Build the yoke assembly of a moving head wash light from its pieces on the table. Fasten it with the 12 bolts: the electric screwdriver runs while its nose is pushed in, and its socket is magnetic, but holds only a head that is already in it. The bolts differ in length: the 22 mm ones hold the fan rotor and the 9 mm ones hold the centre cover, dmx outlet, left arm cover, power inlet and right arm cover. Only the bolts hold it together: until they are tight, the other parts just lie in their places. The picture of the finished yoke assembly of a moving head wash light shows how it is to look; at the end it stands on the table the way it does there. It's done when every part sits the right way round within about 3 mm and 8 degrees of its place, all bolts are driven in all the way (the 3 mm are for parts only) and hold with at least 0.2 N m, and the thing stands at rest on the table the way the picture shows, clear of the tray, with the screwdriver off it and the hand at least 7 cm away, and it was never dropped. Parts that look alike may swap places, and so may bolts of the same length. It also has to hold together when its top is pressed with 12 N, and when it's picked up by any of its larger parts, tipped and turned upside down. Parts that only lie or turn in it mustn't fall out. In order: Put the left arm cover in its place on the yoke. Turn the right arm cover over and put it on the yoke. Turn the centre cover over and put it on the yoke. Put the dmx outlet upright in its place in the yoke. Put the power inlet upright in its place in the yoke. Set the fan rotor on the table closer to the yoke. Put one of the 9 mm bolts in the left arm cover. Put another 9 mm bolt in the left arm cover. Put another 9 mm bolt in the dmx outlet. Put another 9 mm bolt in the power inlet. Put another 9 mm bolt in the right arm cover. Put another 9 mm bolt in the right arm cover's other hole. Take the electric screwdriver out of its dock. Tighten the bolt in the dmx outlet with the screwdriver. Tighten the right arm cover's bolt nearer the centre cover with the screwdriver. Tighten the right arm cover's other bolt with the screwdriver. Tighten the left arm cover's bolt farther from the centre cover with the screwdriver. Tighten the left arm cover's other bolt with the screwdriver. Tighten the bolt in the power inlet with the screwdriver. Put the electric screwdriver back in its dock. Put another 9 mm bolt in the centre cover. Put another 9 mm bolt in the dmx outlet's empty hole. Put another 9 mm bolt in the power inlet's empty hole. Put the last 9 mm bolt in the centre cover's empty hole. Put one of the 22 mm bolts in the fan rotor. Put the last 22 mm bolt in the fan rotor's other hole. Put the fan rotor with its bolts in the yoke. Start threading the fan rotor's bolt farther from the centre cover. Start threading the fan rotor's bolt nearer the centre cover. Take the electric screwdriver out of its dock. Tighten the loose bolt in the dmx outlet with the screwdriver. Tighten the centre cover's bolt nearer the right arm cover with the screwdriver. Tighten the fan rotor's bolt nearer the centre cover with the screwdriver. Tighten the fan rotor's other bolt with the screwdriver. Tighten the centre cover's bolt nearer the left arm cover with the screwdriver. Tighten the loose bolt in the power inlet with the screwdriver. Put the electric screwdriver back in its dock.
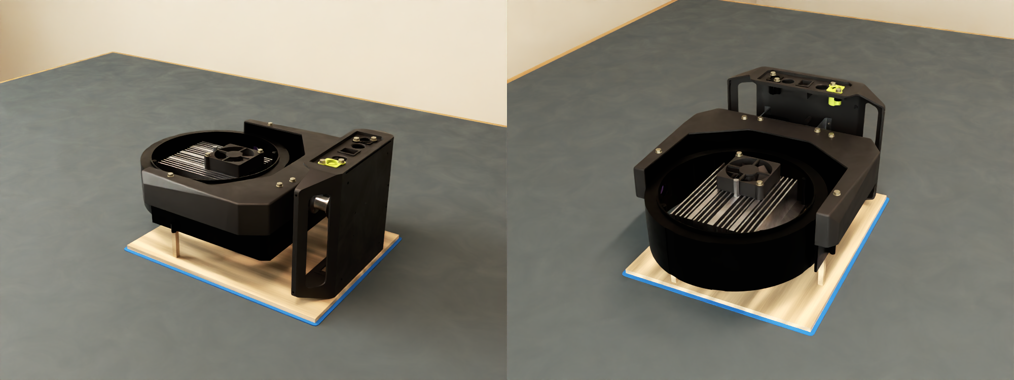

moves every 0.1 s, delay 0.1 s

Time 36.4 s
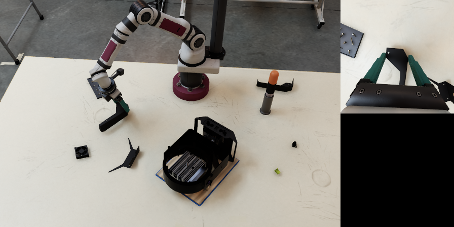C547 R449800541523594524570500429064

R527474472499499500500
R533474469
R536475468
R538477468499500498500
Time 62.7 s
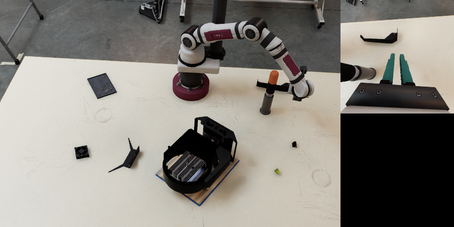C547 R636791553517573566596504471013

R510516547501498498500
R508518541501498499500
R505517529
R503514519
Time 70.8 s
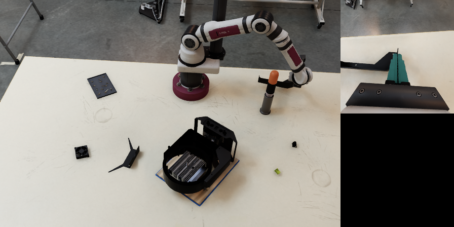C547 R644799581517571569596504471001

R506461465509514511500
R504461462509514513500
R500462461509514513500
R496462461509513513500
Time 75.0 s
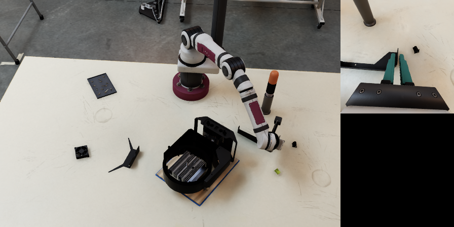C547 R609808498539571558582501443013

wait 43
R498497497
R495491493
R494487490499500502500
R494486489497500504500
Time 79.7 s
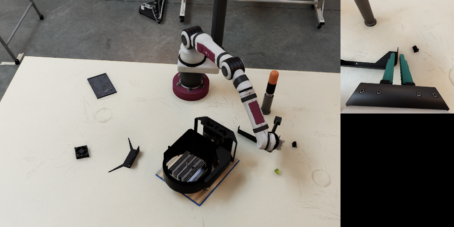C547 R608806496539571558582501443013

R497490494492499508500
R503496501486497515500
R507499506481497520500
R508498506479498521500
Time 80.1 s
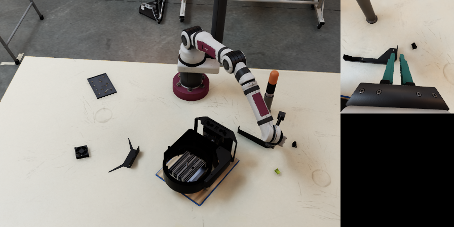C547 R608802494529582549583505444013

R508497506478498519500
R508496506477498518500
R508495507476499518500
R508495508475499517500
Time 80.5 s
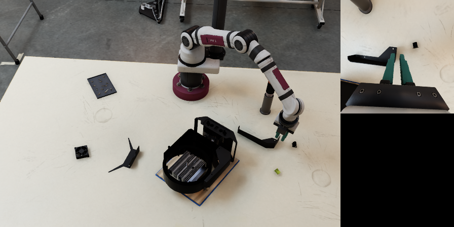C547 R611801497502598520582510444013

R508496509475499516500
R507496511475499516500
R505498512475499516500
R504499512475499515500
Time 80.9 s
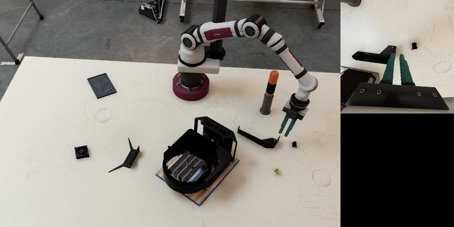C547 R615799502478596483581508442013

R502501511474499514500
R500502510474498513500
R499505505480498509500
R496508498490499504500
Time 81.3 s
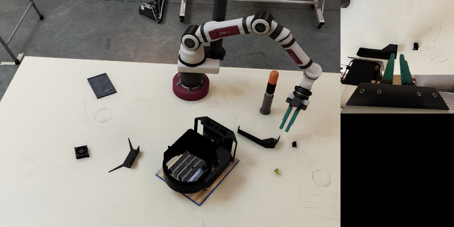C547 R616799507461577449581502441013

R495508495
R498504497499500501500
hold
R500500500500500500500
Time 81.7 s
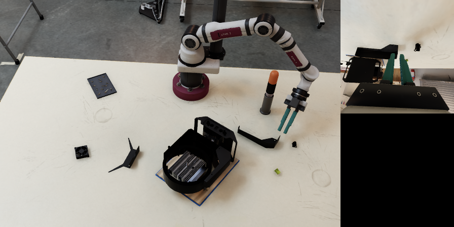C547 R615802506459570442582500442013

hold
hold
hold
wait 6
R499502499
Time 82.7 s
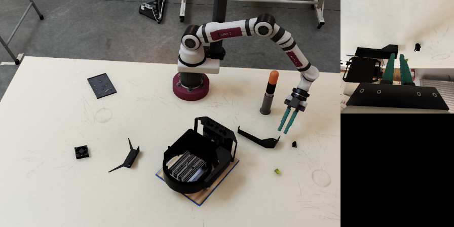C547 R615802506459570442582500442013

R497505496
R495509493
R494510492
R494510493
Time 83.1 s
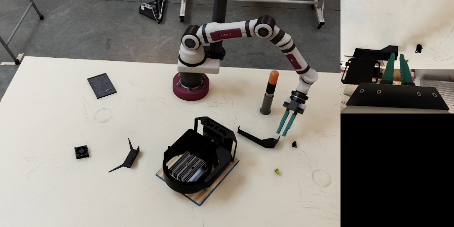C547 R614805504459570442581500442013

R494510493
R496508494
R497505496
hold
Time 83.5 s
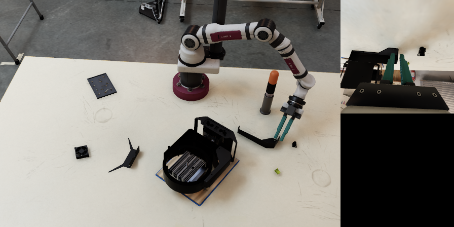C547 R612808501459570442581500442013

R499501499
hold
R500500499500500500486
hold
R500500500
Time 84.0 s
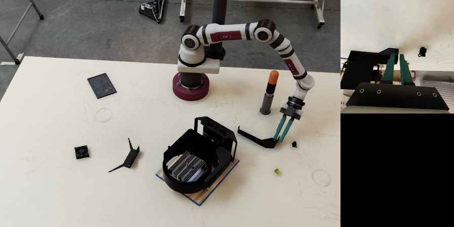C547 R611809501459570442582500442009

hold
hold
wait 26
R500494500
R500487500501500499500
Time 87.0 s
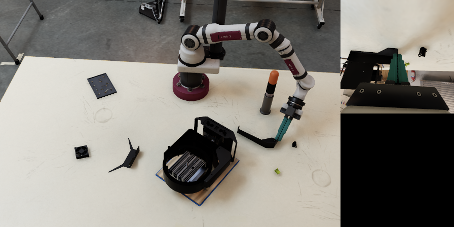C547 R611809501459570442581500442000

R500485499507501497500
R499487498515501495500
R498489496521502492500
R499490494524503489500
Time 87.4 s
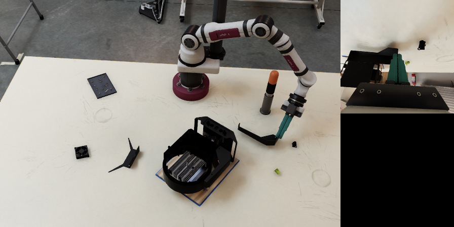C547 R611803501461578450581503442000

R499489493525503487500
R498488492525502485500
R497488493524502484500
R496490495524502484500
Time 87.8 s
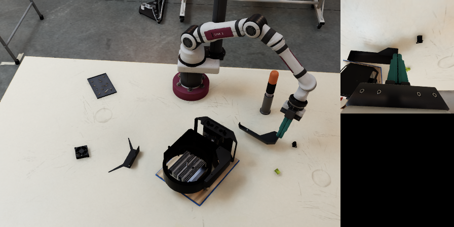C547 R610799497476596483580509441000

R496492498524502484500
R497494499524501484500
R499496501523500483500
R499497502522501482500
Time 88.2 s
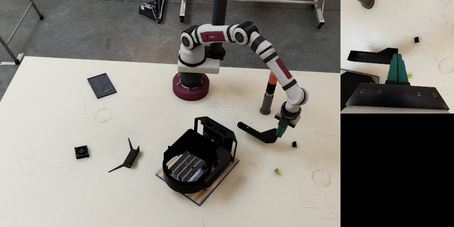C547 R608795495499598518581511442000

R500497502521501480500
R501498501520502479500
R500502499518502481500
R499506499515502484500
